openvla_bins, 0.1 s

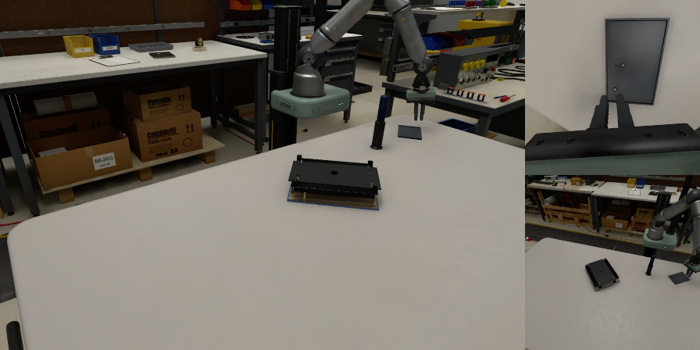R 687 -253 1633, 10 90 43, -97 -1 25, 12. Base. Camera 576, 1 -89 -46

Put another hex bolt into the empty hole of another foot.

128 133 129 128 129 128 28 128 128 128
